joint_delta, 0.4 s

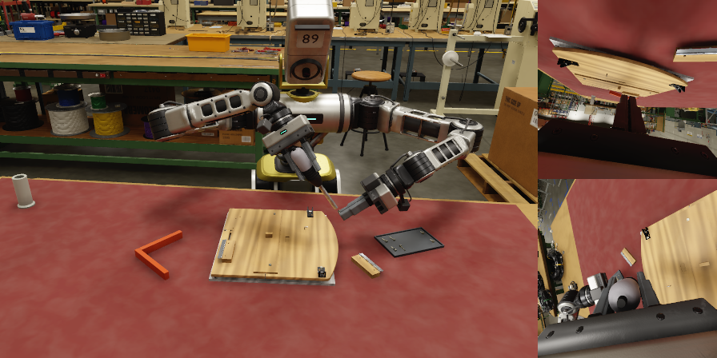R joints 99 36 -72 108 -93 73 -92, 474 -22 215, 42 49 -76, -9 -82 -57, 33. L joints 87 52 -89 101 -50 49 -57, 465 74 95, 5 -82 -57, 100 4 3, 2. Torso joints 238. Base. Camera 1408 -137 628, -91 2 -42, 2 100 0

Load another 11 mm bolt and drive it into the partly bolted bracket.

R500500501501500500501491 L511492502503497500518498 B500500500
